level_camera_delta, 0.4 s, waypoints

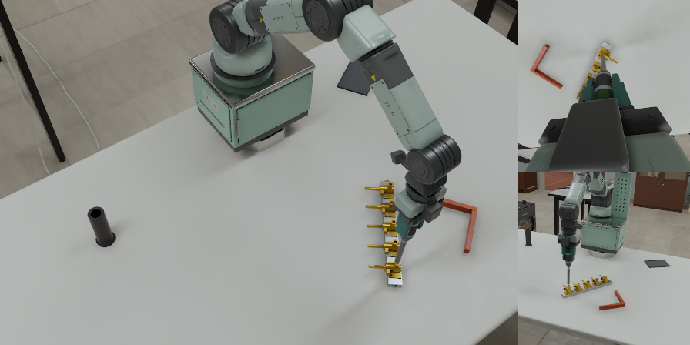R 314 1063 684, 0 100 0, -82 0 -57, 32. Camera 1276, 0 79 61, 100 0 0

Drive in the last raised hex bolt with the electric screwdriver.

R500508501500500500490
